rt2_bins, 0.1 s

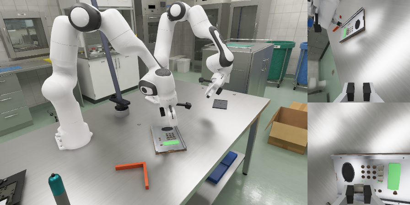R 431 13 104, -2 25 -97, 73 -66 -18, 15. L 465 345 139, 0 -83 -56, -58 46 -68, 14. Camera 964 -655 585, -64 65 -41, 73 69 -5

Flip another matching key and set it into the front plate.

0 128 129 116 114 128 131 255 127 146 126 138 122 121 211
